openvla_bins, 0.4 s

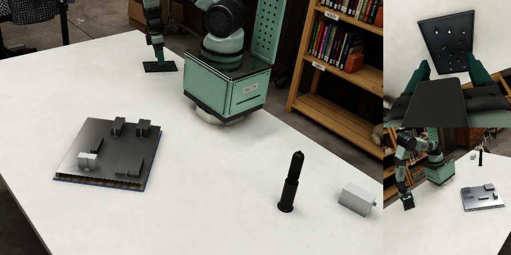R -143 -310 1978, 10 81 58, -22 -55 81, 74. Camera 1687, 7 -82 -57

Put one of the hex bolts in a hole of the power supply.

118 131 125 110 81 184 120
